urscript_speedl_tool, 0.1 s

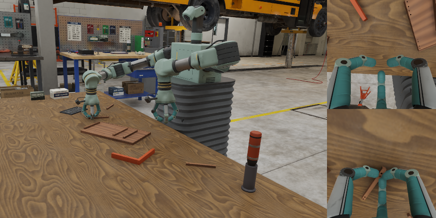R -398 503 1548, -1 100 0, -31 0 95, 6, tips 0 -15 132, 6 6 131, -6 6 130. L 25 391 1205, 7 100 -3, -89 7 45, 28, tips 0 22 133, 19 -11 133, -19 -11 132. Base. Camera 502, 1 27 96, 100 -4 0

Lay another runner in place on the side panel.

speedl(in_tool([-0.008, -0.010, -0.095, 0.00, 0.00, 0.00]), a=5) # right
rq_move(255) # right
set_thumb([0.000, 0.000, 0.000]) # right
set_index([0.000, 0.000, 0.000]) # right
set_middle([0.000, 0.000, 0.000]) # right
speedl(in_tool([-0.012, 0.020, -0.001, -0.05, -0.07, 0.01]), a=5) # left
rq_move(206) # left
set_thumb([0.000, 0.000, 0.000]) # left
set_index([0.000, 0.000, 0.000]) # left
set_middle([0.000, 0.000, 0.000]) # left
set_base([0.000, 0.000, 0.00])
